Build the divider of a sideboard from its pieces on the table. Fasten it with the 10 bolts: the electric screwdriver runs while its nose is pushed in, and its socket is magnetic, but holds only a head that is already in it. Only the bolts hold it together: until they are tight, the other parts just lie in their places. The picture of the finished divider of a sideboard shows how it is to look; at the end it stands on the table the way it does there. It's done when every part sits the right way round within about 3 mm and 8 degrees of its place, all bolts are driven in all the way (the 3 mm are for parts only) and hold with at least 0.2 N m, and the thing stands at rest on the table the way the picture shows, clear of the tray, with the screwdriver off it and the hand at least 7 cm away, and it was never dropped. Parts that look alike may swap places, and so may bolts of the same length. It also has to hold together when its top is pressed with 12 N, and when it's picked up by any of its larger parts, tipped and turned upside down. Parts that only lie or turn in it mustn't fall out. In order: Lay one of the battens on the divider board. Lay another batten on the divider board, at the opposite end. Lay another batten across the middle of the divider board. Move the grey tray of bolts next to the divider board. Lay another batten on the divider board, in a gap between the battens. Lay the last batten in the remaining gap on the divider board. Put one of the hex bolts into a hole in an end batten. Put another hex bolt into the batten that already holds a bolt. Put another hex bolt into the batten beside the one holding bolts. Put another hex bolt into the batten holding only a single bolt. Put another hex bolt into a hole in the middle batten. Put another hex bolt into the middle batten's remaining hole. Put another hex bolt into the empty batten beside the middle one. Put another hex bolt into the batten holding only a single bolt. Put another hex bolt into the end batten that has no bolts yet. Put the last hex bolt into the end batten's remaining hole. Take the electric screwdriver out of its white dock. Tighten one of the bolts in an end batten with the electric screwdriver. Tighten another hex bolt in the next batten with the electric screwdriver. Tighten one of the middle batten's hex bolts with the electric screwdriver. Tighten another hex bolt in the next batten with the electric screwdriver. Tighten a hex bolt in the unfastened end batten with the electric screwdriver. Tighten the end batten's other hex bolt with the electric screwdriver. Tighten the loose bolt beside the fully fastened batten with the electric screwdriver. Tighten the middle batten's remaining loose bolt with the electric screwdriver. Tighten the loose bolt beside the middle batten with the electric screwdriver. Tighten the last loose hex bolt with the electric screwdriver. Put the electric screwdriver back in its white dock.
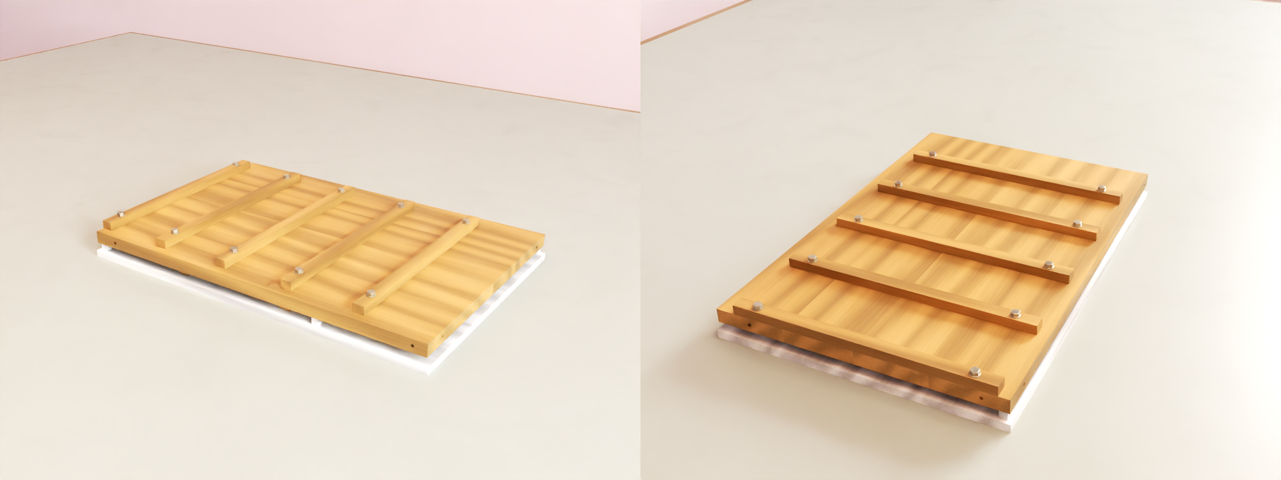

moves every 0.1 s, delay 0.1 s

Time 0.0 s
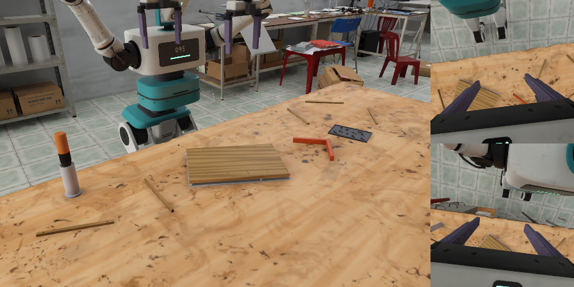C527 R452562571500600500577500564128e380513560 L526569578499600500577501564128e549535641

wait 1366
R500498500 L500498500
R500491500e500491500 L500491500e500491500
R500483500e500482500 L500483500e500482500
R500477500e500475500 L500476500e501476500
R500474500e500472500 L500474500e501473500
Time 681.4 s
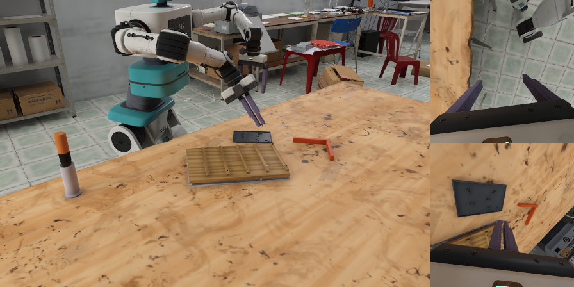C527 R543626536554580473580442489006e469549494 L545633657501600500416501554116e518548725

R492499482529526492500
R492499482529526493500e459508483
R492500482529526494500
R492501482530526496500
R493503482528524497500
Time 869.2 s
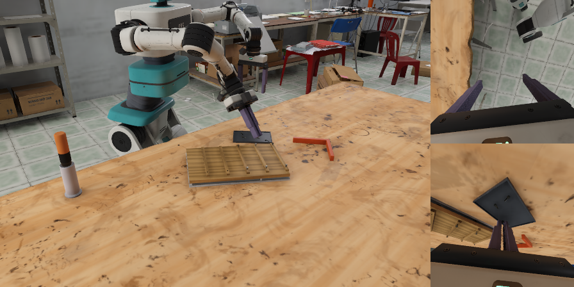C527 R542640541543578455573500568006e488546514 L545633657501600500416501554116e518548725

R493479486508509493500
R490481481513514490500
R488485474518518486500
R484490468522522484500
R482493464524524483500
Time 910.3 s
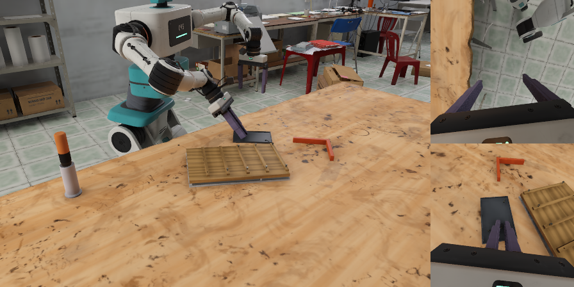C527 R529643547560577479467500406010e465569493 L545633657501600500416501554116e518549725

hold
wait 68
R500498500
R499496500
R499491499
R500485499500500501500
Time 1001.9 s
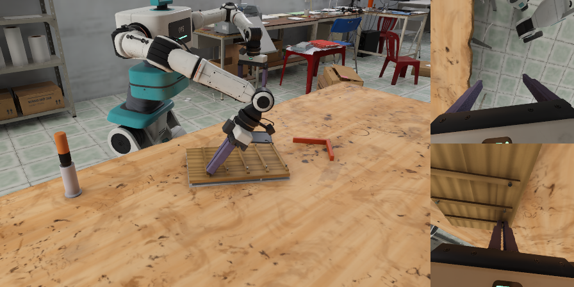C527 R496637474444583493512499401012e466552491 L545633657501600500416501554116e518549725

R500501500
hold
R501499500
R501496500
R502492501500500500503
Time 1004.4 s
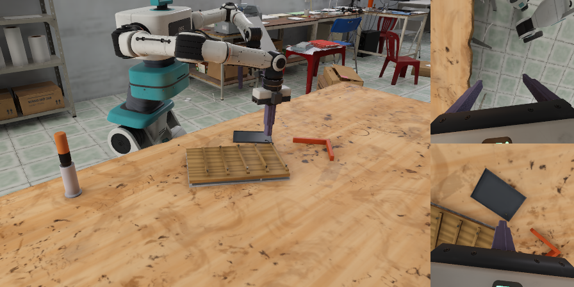C527 R550636536499600500592501539000e483552507 L545633657501600500416501554116e518549725

R502508502
R500505500
hold
hold
hold
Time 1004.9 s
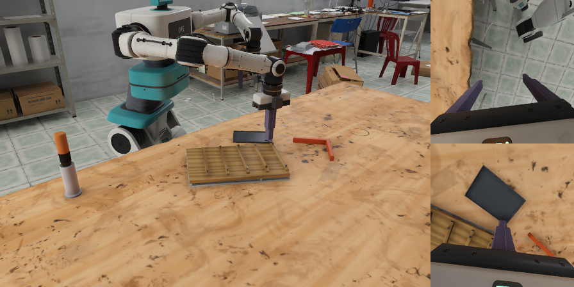C527 R551640537500600501591499542000e484554507 L545633657501600500416501554116e518550725

hold
hold
hold
hold
hold
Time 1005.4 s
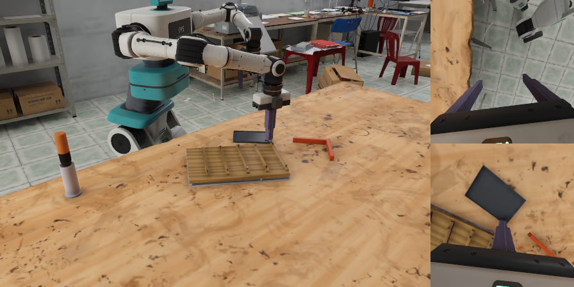C527 R551640537500600501591499542000e484554507 L545633657501600500416501554116e518550725

hold
hold
hold
hold
hold
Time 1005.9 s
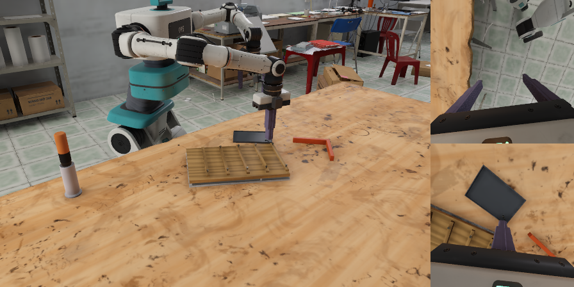C527 R551640537500600501591499542000e484554507 L545633657501600500416501554116e518550725

hold
hold
hold
hold
hold
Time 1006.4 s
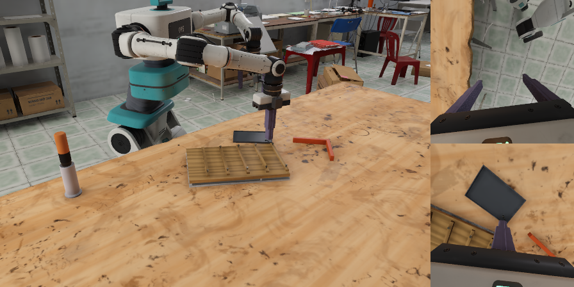C527 R551640537500600501591499542000e484554507 L545633657501600500416501554116e518550725

hold
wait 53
R500501500
R500504500
R500506500
R500508501
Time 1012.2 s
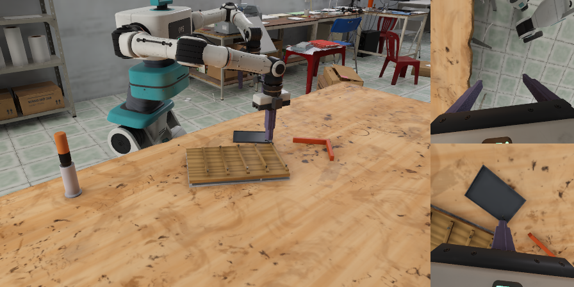C527 R551641537500600501591499542000e484554507 L545633657501600500416501554116e518550725

R499507501
R499504502
R498501503
R497501505
R497500505
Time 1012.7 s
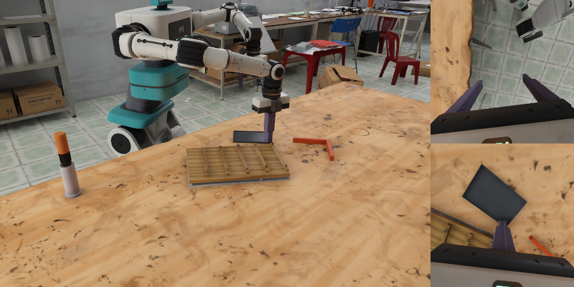C527 R550644538500600501591499542000e484556508 L545633657501600500416501554116e518550725

R497500506
R498498504
R499496502
R500489499
R501481497
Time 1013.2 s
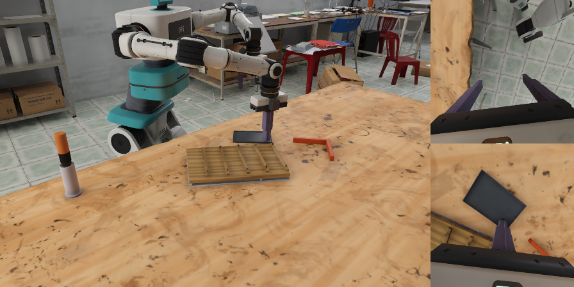C527 R549643540501600501591499542000e484555508 L545633657501600500416501554116e518550725

R502477497e499485500
R502478498
R502485499
R501493499
hold
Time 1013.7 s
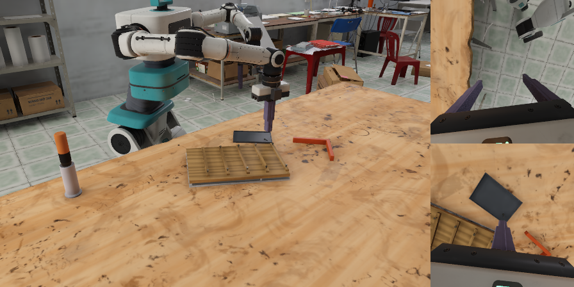C527 R550633539501600501591499542000e483549507 L545633657501600500416501554116e518550725

hold
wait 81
R500500500500500500514
R500499501499499499509
R500498501497498498512
R500497501493497495500
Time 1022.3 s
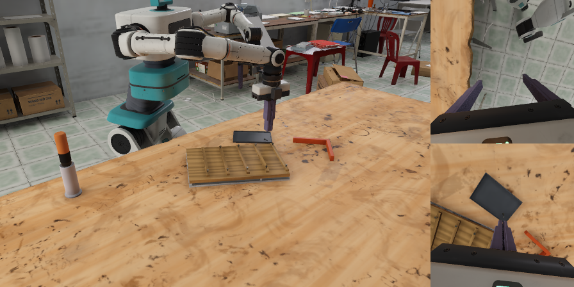C527 R550632539501600501591499542001e483549507 L545633657501600500416501554116e518550725

R500496501490495491500
R500496502485492488504
R499496502480491486500
R499498503478490485500
R500500503477490485500
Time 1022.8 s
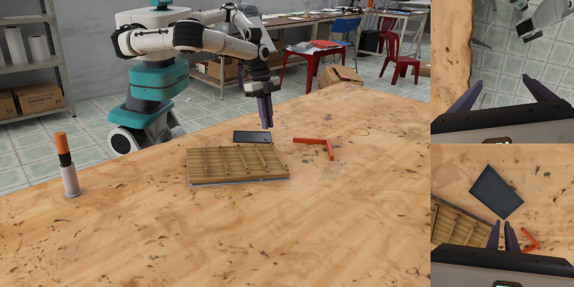C527 R550630540520595478584494554013e482542508 L545633657501600500416501554116e518550725

R500504503478491487500
R500508503481493489500
R500511503486495492500
R500514502491496495500
R499514501494498497500
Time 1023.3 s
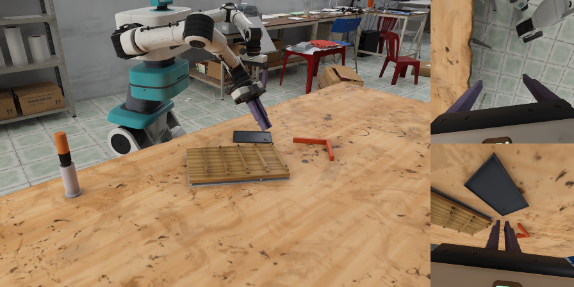C527 R550633542545576453574497567013e489541519 L545633657501600500416501554116e518550725

R499513500
R500510501
R500507500
R499504500
hold
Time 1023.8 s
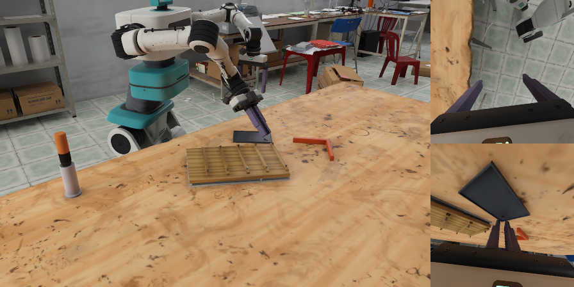C527 R549639542549571449573500569013e492546522 L545633657501600500416501554116e518550725

hold
hold
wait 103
R500502500500499500500
R500503499
R500505499500499501500
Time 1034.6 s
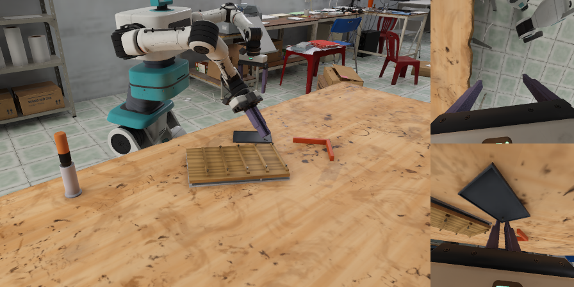C527 R549640542549571449572500569013e492546522 L545633657501600500416501554116e518550725

R501506500
R501506500
hold
R500501500
R500501500500500500487
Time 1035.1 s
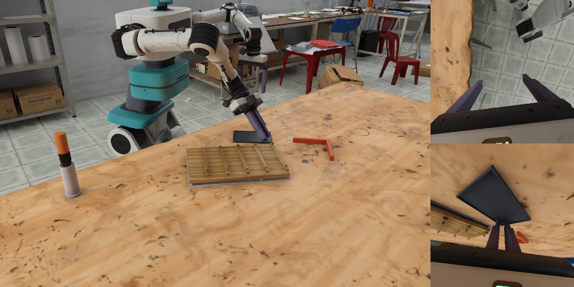C527 R550642542549571450572500570013e492548522 L545633657501600500416501554116e518550725

hold
R500500500
hold
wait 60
R500499500
R500497500
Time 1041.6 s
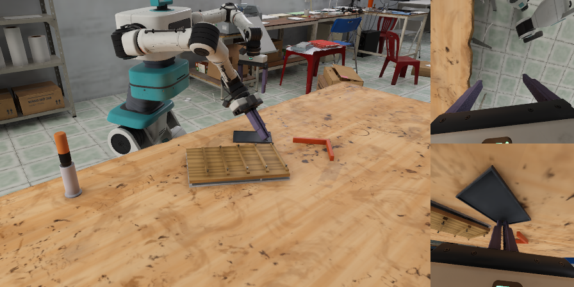C527 R550643542549571450571500570006e492548522 L545633657501600500416501554116e518550725

R500492500
R499487500
R496482498500499503500
R492480496500498507500
R486481492501497512500
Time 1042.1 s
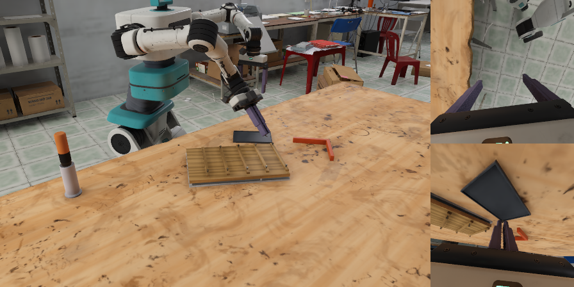C527 R549637542548572450571501570006e491544521 L545633657501600500416501554116e518550725

R480483489501495517500
R473487486501492523500
R466491484502491528500
R463494482504490530500
R461496480506489530500
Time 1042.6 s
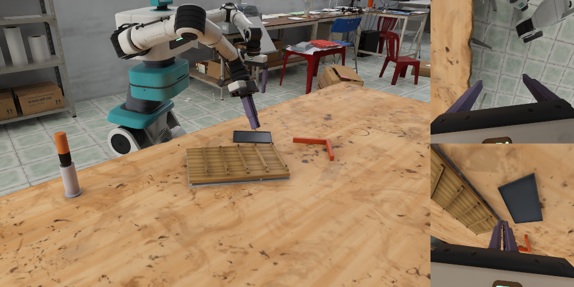C527 R538629536529584455560521577006e482533511 L545633657501600500416501554116e518550725

R460497480508488530500
R460497480509487529500
R461497480511487528500
R461498480513487528500
R461499480515487527500
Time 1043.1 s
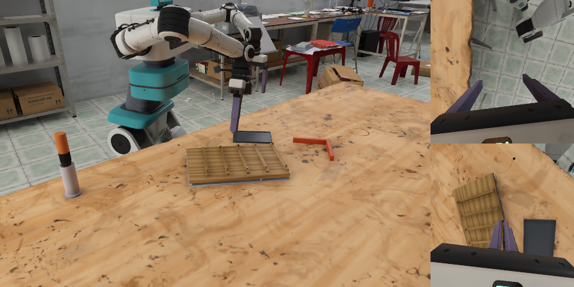C527 R517627525488594469524533591006e472534500 L545633657501600500416501554116e518550725

R463500480516487525500e492512490
R467503483515489522500
R472506487513491518500
R479509490510493514500
R485511493508495509500
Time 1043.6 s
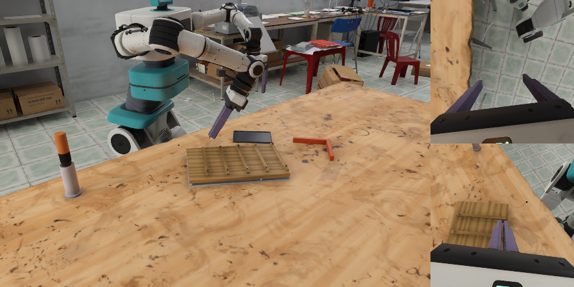C527 R496628514448585489490507599006e467542494 L545633657501600500416501554116e518550725

R492511497504497505500
R497511499501499502500
R499509500
R500506500
R500503500
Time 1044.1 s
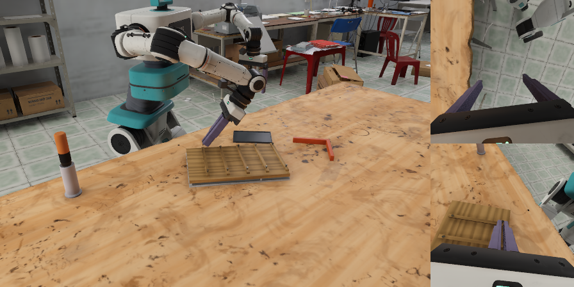C527 R491634513440580492485499599006e468547494 L545633657501600500416501554116e518550725

hold
hold
hold
R500500500501500500500
hold
hold
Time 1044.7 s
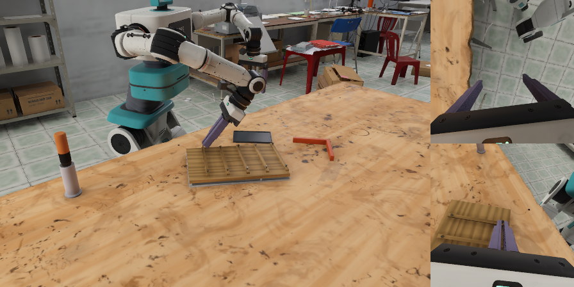C527 R491634513440580492485499599006e468547494 L545633657501600500416501554116e518550725

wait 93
R500501500
R500502500
R500503500
R500503500
R500503500
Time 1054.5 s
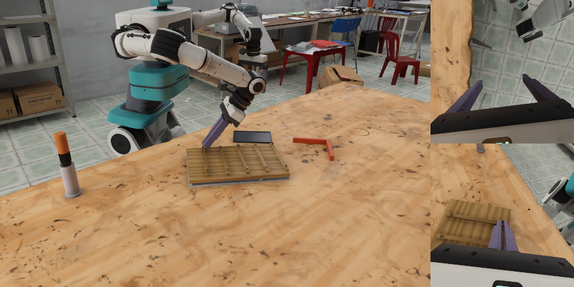C527 R491635513440580493485498599006e468548494 L545633657501600500416501554116e518550725

R500503500
R500503500
R501503500
R501502500
R500501500
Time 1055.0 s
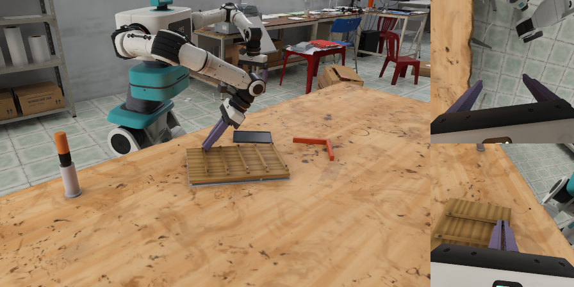C527 R491637513440580493485498599006e469549494 L545633657501600500416501554116e518550725

hold
hold
hold
R500500500
hold
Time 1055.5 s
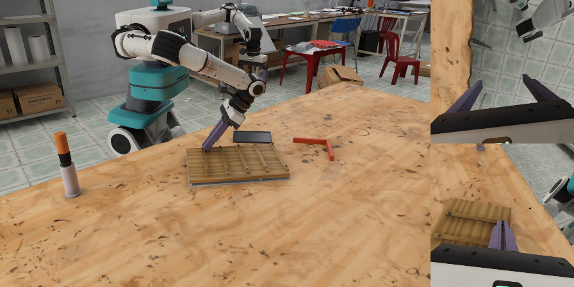C527 R491637513440580493485498599006e469549494 L545633657501600500416501554116e518550725

hold
hold
hold
hold
hold
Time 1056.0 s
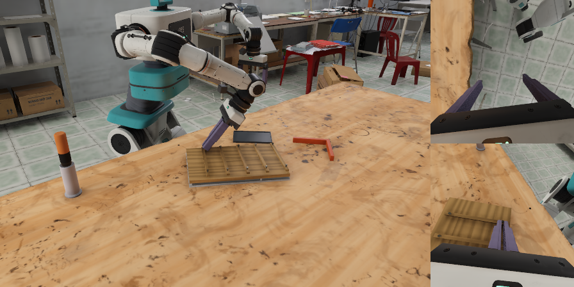C527 R491637513440580493485498599006e469549494 L545633657501600500416501554116e518550725

hold
hold
hold
hold
hold
hold
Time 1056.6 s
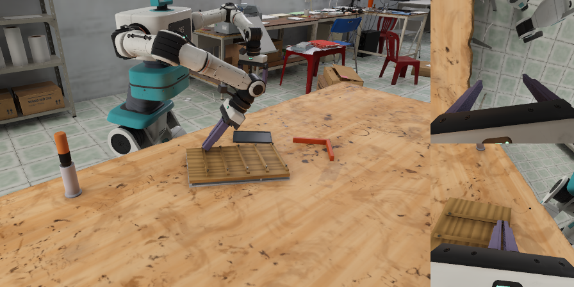C527 R491637513440580493485498599006e469549494 L545633657501600500416501554116e518550725

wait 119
L500499500
R500501500 L500497500
R500501500500500500514 L500495500
R500501500500500500509 L500494500
R500501500 L500493500
R500501500 L500493500
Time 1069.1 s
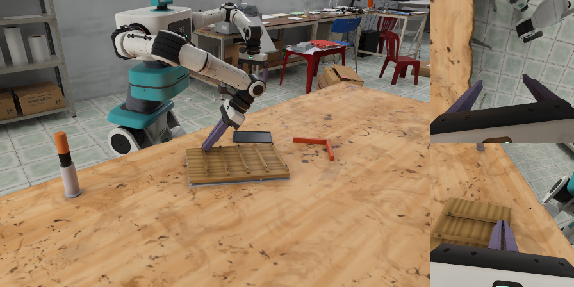C527 R491638513440580493485498599006e469549494 L545631657501600500416501554116e517549725

L500495500
R501500500
R501497501
R501494501 L500500500
R502489500
